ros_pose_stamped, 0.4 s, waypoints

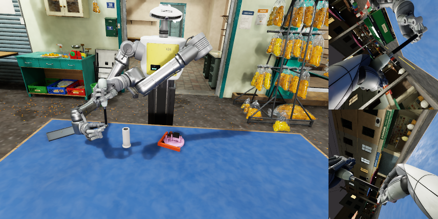R 674 -231 182, 3 95 31, 100 -4 2, 0, tips 19 45 122, 20 56 123, 7 49 68, -11 47 60. L 735 -225 339, 99 -2 -11, 3 99 13, 0, tips 19 -52 133, 17 -65 134, 7 -41 78, -10 -37 74. Base. Camera 1391 39 628, -90 -1 -43, -3 100 5
right_pose: {position: {x: 0.6736, y: -0.2313, z: 0.1816}, orientation: {x: -0.420, y: -0.412, z: -0.586, w: 0.557}}
right_gripper: {position: 0.0000}
right_thumb: {thumb_x: 0.0188, thumb_y: 0.0451, thumb_z: 0.1220}
right_index: {index_x: 0.0200, index_y: 0.0562, index_z: 0.1230}
right_middle: {middle_x: 0.0072, middle_y: 0.0485, middle_z: 0.0677}
right_ring: {ring_x: -0.0107, ring_y: 0.0468, ring_z: 0.0602}
left_pose: {position: {x: 0.7351, y: -0.2248, z: 0.3394}, orientation: {x: 0.056, y: 0.741, z: 0.039, w: 0.668}}
left_gripper: {position: 0.0000}
left_thumb: {thumb_x: 0.0188, thumb_y: -0.0516, thumb_z: 0.1328}
left_index: {index_x: 0.0170, index_y: -0.0654, index_z: 0.1339}
left_middle: {middle_x: 0.0067, middle_y: -0.0410, middle_z: 0.0783}
left_ring: {ring_x: -0.0098, ring_y: -0.0374, ring_z: 0.0737}
base: {forward: 0.0000, left: 0.0000, turn_left: 0.000}

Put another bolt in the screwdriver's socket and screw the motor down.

right_pose: {position: {x: 0.6725, y: -0.2322, z: 0.1823}, orientation: {x: -0.462, y: -0.398, z: -0.590, w: 0.528}}
right_gripper: {position: 0.0004}
right_thumb: {thumb_x: 0.0188, thumb_y: 0.0501, thumb_z: 0.1190}
right_index: {index_x: 0.0207, index_y: 0.0519, index_z: 0.1208}
right_middle: {middle_x: 0.0072, middle_y: 0.0478, middle_z: 0.0685}
right_ring: {ring_x: -0.0107, ring_y: 0.0461, ring_z: 0.0605}
left_pose: {position: {x: 0.7343, y: -0.2248, z: 0.3403}, orientation: {x: 0.055, y: 0.743, z: 0.039, w: 0.666}}
left_gripper: {position: 0.0005}
left_thumb: {thumb_x: 0.0188, thumb_y: -0.0532, thumb_z: 0.1317}
left_index: {index_x: 0.0171, index_y: -0.0639, index_z: 0.1334}
left_middle: {middle_x: 0.0066, middle_y: -0.0430, middle_z: 0.0754}
left_ring: {ring_x: -0.0102, ring_y: -0.0407, ring_z: 0.0670}
